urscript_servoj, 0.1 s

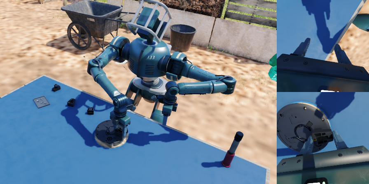R joints 91 -5 -102 62 -84 79 -102, 498 86 83, 2 2 -100, 19 98 3, 56. L joints 113 75 -110 131 -83 88 -25, 333 287 153, 0 0 -100, -99 -17 0, 74. Torso joints 320. Base. Camera 1257 552 980, -74 -36 -57, -48 87 7
servoj([1.5967, -0.0874, -1.7742, 1.0856, -1.4625, 1.3736, -1.7844]) # right
rq_move(125) # right
servoj([1.9731, 1.3004, -1.9143, 2.2836, -1.4573, 1.5391, -0.4394]) # left
rq_move(84) # left
set_torso([0.320])
set_base([0.000, 0.000, 0.0000])

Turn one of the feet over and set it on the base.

servoj([1.5842, -0.0545, -1.7819, 1.1456, -1.5001, 1.3058, -1.7508]) # right
rq_move(145) # right
